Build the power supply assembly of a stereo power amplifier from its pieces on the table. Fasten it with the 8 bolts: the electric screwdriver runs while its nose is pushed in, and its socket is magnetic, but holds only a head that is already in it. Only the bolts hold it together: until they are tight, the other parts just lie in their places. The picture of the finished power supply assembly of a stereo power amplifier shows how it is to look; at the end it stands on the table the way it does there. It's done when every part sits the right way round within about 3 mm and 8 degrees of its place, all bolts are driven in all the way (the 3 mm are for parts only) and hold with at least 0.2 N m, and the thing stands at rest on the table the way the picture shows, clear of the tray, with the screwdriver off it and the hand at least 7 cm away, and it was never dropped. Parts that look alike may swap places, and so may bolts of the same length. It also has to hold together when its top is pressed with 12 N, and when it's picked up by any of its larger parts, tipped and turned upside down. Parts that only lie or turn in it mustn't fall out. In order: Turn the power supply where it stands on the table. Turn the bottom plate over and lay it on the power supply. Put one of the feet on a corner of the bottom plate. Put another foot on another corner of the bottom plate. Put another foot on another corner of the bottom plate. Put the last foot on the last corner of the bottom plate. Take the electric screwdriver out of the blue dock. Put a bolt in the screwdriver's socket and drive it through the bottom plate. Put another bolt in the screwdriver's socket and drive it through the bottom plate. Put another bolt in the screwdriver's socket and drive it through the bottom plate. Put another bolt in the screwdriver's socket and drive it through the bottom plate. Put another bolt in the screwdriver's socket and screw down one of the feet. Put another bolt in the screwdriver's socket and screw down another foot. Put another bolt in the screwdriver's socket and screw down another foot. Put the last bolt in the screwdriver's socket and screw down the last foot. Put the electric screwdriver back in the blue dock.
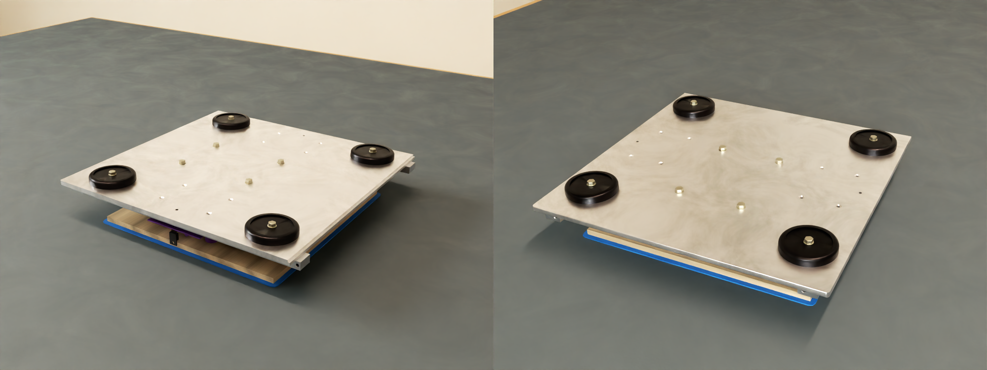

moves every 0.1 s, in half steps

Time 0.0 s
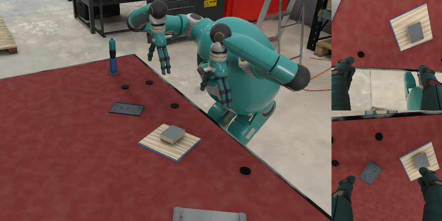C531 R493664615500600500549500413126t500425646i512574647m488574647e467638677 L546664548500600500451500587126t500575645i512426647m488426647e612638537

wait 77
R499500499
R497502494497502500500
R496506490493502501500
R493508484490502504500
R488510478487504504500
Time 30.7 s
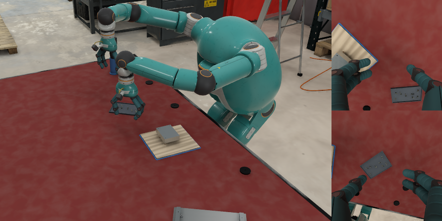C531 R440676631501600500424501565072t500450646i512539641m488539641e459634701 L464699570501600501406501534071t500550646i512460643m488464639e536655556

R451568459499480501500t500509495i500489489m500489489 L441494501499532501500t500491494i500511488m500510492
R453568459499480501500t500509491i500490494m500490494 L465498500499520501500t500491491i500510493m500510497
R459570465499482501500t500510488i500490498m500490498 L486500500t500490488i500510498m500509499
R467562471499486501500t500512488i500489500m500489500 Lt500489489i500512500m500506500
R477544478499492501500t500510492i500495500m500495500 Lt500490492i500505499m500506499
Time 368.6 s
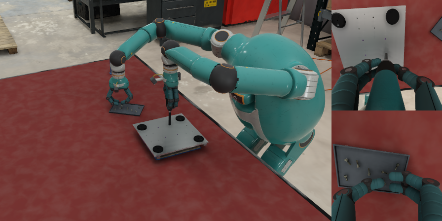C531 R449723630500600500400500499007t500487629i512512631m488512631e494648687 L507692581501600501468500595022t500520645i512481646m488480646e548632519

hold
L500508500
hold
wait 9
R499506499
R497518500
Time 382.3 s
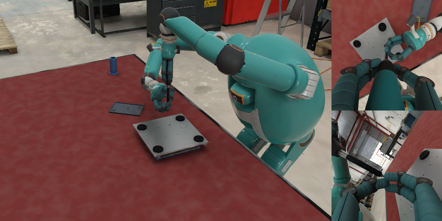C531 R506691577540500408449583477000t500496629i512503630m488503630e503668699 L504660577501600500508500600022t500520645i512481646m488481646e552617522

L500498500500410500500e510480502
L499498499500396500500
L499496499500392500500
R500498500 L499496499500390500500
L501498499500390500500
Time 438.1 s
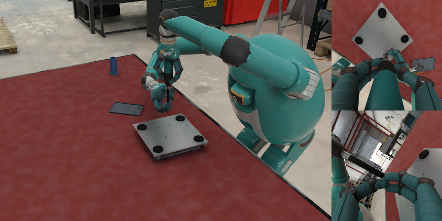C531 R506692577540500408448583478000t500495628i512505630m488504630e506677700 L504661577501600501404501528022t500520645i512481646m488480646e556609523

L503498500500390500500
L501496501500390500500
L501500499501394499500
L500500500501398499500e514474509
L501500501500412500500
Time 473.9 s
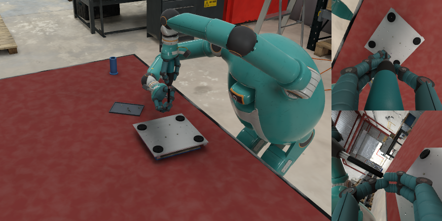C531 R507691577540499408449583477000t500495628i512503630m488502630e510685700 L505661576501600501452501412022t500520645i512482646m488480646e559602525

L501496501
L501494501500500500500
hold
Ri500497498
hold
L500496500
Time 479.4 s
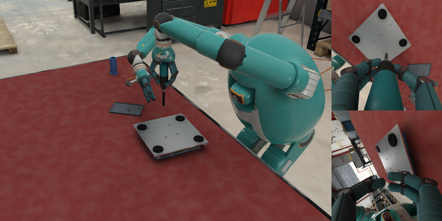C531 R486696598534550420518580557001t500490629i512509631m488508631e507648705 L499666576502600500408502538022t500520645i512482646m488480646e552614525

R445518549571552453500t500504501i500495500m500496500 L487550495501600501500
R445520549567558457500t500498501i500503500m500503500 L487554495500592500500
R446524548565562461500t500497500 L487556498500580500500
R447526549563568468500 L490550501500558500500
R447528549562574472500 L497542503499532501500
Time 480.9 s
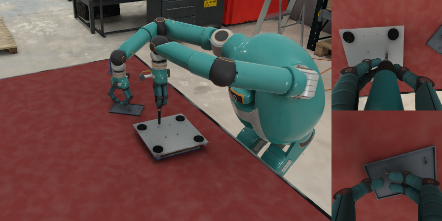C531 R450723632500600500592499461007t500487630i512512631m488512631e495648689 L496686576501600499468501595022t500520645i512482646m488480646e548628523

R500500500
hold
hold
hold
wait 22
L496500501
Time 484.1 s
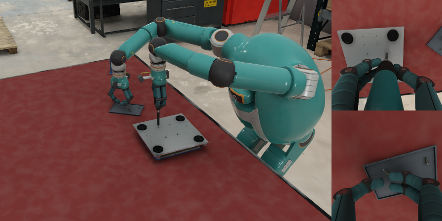C531 R449723632500600500592499460008t500487630i512512631m488512631e495648689 L495687576501600499468501595022t500520645i512482646m488480646e547629523

L501502501
L501502501i500522491
L500502500
L500502500
L500502500
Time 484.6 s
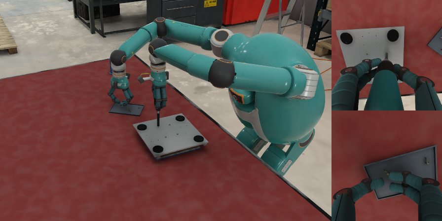C531 R449723632500600500592499460008t500487630i512512631m488512631e495648689 L495689576501600499468501595022t500520645i512481646m488480646e547630523

L501504501
L501504501
L500502500
hold
hold
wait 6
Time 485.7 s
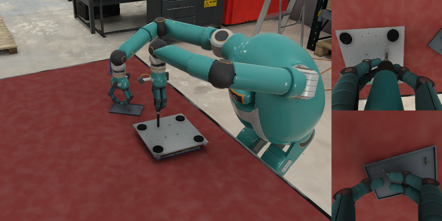C531 R449723632500600500592499460008t500487630i512512631m488512631e495648689 L495689576501600499468501595022t500520645i512481646m488480646e547630523

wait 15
L500502500
L500506500
L500508500
L500510500
L500510500
hold
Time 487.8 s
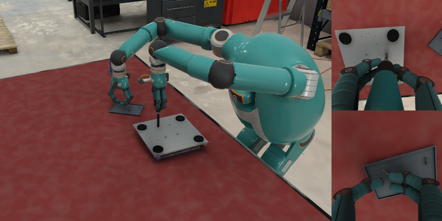C531 R450723632500600500592499460008t500487630i512512631m488512631e495648689 L495690576501600499468501595022t500520645i512481646m488480646e547631523

L500508500
hold
hold
R500500500 L500508500
hold
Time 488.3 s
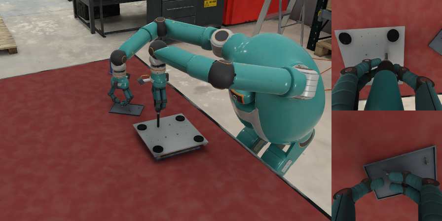C531 R450723632500600500592499460008t500487630i512512631m488512631e495648689 L495690576501600499468501595022t500520645i512481646m488480646e547631523

L500510500
hold
hold
hold
hold
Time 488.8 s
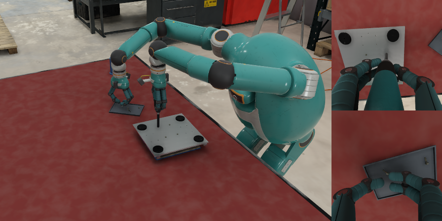C531 R450723632500600500592499460008t500487630i512512631m488512631e495648689 L495691576501600499468501595022t500520645i512481646m488480646e547631523

hold
hold
L500510500
hold
hold
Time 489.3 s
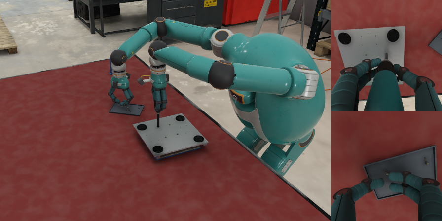C531 R450723632500600500592499460008t500487630i512512631m488512631e495648689 L495691576501600499468501595022t500520645i512481646m488480646e547631523

hold
hold
hold
hold
hold
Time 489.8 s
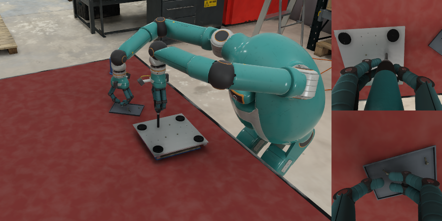C531 R450723632500600500592499460008t500487630i512512631m488512631e495648689 L495691576501600499468501595022t500520645i512481646m488480646e547631523

hold
hold
L500510500
hold
hold
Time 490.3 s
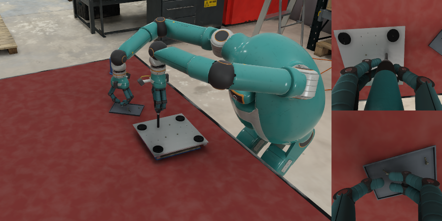C531 R450723632500600500592500460008t500487630i512512631m488512631e495648689 L495691576501600499468501595022t500520645i512481646m488480646e547631523

hold
hold
hold
hold
hold
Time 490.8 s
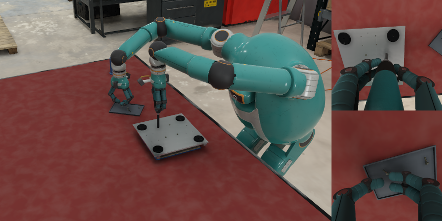C531 R450723632500600500592499460008t500487630i512512631m488512631e495648689 L495691576501600499468501595022t500520645i512481646m488480646e547631523

hold
L500510500
hold
hold
hold
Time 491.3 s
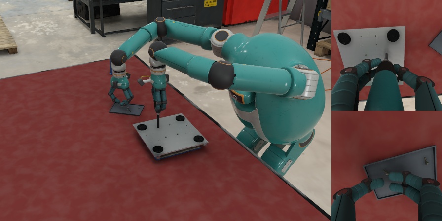C531 R450723632500600500592500460008t500487630i512512631m488512631e495648689 L495691576501600499468501595022t500520645i512481646m488480646e547631523

hold
hold
hold
L500510500
hold
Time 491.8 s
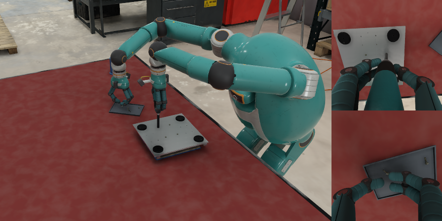C531 R450723632500600500592500460008t500487630i512512631m488512631e495648689 L495692576501600499467501594022t500520645i512481646m488480646e547631523

L499510499501502499500
hold
hold
hold
hold
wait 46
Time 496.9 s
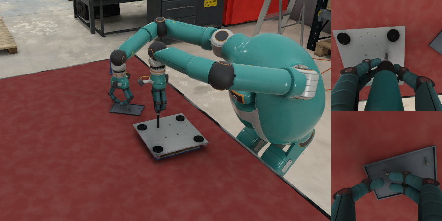C531 R450723632500600500592500460008t500487630i512512631m488512631e495648689 L494692576501600499468501595022t500520645i512481646m488480646e547631523

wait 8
Li500523490
hold
hold
hold
hold
hold
R501500499
R503496497500498500500
R510492490500496500500
R525492477500494500500
R538498467500490500500
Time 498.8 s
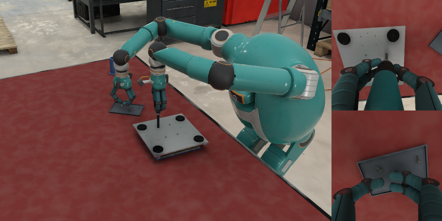C531 R453722630500600500593500463008t500487630i512512631m488512631e495647689 L494692576501600499468501595022t500520645i512481646m488480646e547631523

R545506461500488500500
R544510462500488500500
R535508470501490499500
R522506482501494499500
R509504492
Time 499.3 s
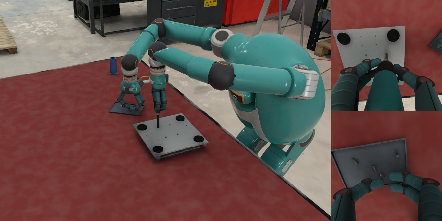C531 R463723621500600500596500472008t500487630i512512631m488512631e494649687 L494692576501600499468501595022t500520645i512481646m488480646e547631523

hold
hold
hold
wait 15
R497496500500496500500
R497492500500488500500
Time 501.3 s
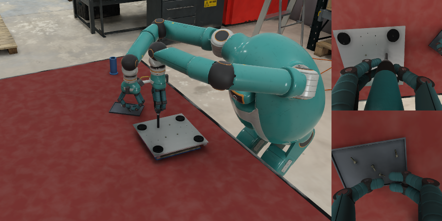C531 R463723621500600500596500473008t500487630i512512631m488512631e494649687 L494692576501600499468501595022t500520645i512481646m488480646e547631523

R496492498500474500500
R494498497500460500500
R494504497500458500500
R494508497499464499500
R497506497499478499500
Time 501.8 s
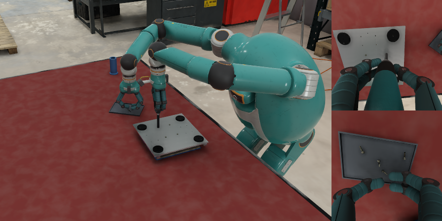C531 R462723620501600500600499505008t500487630i512512631m488512631e494649686 L494692576501600499468501595022t500520645i512481646m488480646e547631523

hold
hold
hold
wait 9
R500504500
R500512500
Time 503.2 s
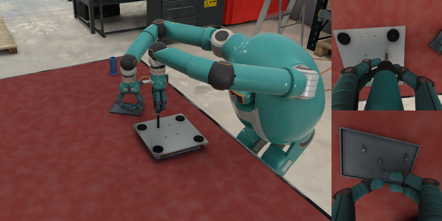C531 R462723620501600500600499508008t500487630i512512631m488512631e494649686 L494692576501600499468501595022t500520645i512481646m488480646e547631523

R500518500
R497520500
R499516501
R500512500
hold
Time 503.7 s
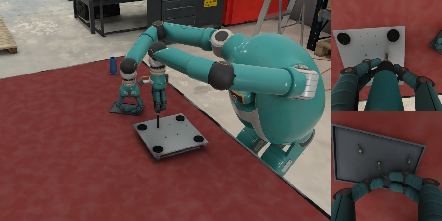C531 R462727620501600500600499508008t500487630i512512631m488512631e493651685 L494692576501600499468501595022t500520645i512481646m488480646e547631523

hold
R499502501
hold
hold
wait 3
R499502499t500505500i500495500m500494500
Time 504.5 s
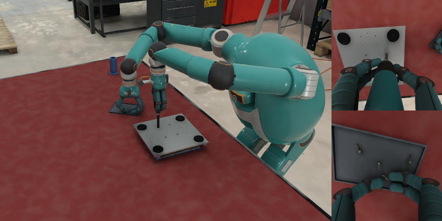C531 R462728620501600500600499508008t500487630i512512631m488512631e493651686 L494692576501600499468501595022t500520645i512481646m488480646e547631523

hold
Rt500505500i500495500
R500502500t500504500i500495500m500496500
Rt500500499i500499499m500499499
Rt500502499i500498499m500497499
